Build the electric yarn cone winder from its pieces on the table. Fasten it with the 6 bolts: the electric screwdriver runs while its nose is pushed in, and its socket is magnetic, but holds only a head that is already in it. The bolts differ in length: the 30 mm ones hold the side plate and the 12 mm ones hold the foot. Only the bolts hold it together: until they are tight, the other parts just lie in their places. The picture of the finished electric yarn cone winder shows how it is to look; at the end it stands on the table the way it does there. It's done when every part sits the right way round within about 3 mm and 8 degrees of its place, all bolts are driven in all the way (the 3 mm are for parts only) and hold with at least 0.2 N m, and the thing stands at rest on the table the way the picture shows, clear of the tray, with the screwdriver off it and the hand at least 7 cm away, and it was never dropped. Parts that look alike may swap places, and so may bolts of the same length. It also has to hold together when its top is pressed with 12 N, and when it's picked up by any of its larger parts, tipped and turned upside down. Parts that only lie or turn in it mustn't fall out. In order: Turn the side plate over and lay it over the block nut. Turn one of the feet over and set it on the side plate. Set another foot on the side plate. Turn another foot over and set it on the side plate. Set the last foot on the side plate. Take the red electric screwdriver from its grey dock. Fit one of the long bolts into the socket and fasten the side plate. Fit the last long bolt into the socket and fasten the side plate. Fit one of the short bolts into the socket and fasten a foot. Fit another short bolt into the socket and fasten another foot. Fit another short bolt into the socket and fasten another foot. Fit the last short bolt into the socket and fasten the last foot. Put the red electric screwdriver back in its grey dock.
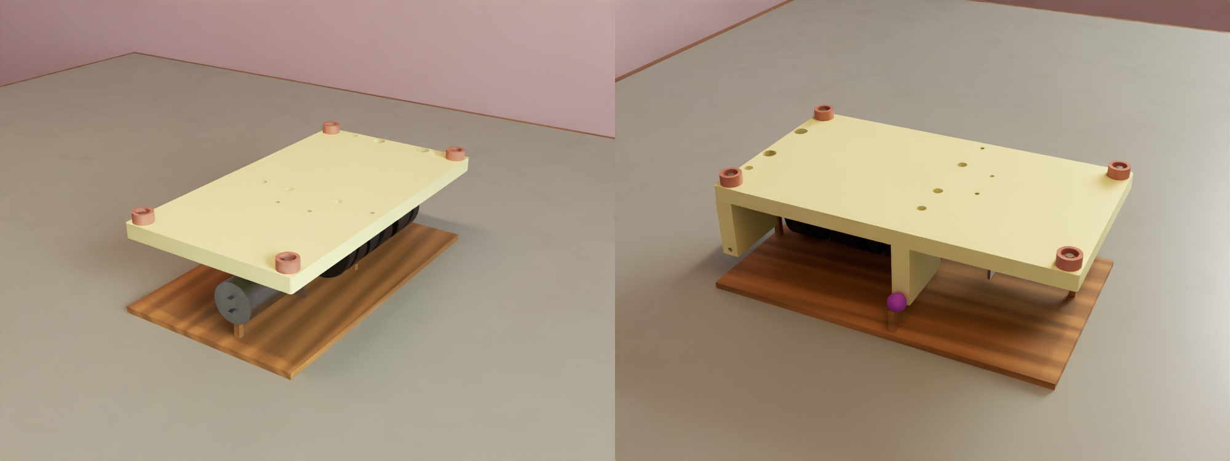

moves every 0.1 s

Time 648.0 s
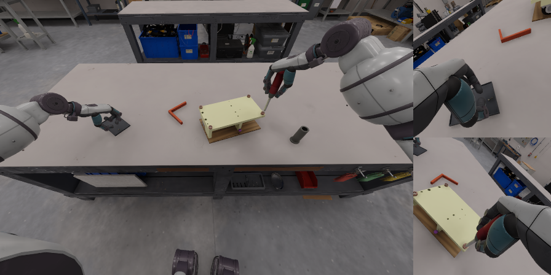C554 R571593384500600499441501581022t520535653i533578655m509577654e641579275 L374642378510599496452502412003t524459634i526425636m508446593e330570250 E508554

hold
hold
hold
hold
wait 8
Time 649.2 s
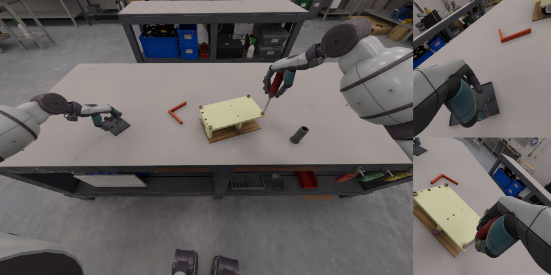C554 R571593384500600499441501581022t520535653i533578655m509577654e641579275 L374642378510599496452502412003t524459634i526425636m508446593e330570250 E508554

hold
hold
hold
hold
Rm500492497
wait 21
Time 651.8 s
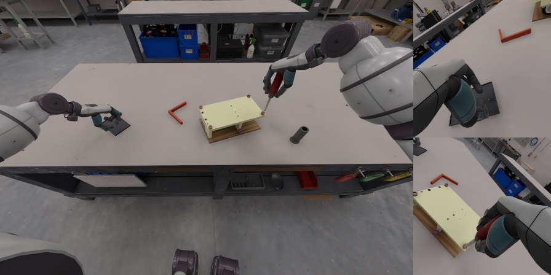C554 R571593384500600499441501581022t520535653i533578655m509577654e641579275 L374642378510599496452502412003t524459634i526425636m508446593e330570250 E508554

hold
hold
hold
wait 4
R499501500
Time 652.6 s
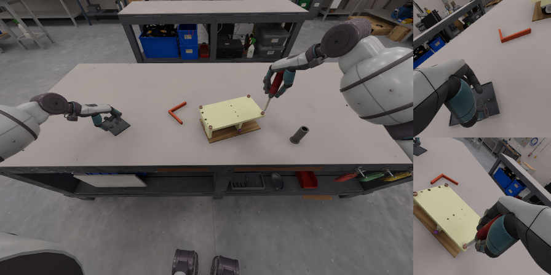C554 R571593384500600499441501581022t520535653i533578655m509577654e641579275 L374642378510599496452502412003t524459634i526425636m508446593e330570250 E508554

R499503501
R500505501
R500505501t503527492e501499500
R500505500
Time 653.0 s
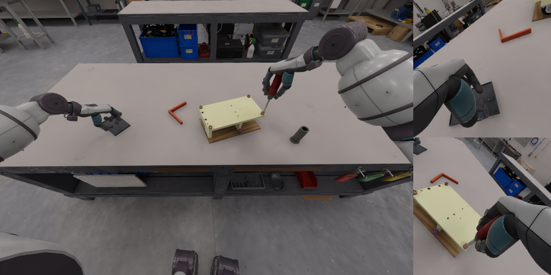C554 R571595384500600498441501581022t520536653i533578655m509578654e641580274 L374642378510599496452501412003t524459634i526425636m508446593e330570250 E508554

R500504500
R500505499t503526491
R500507500
R500507500
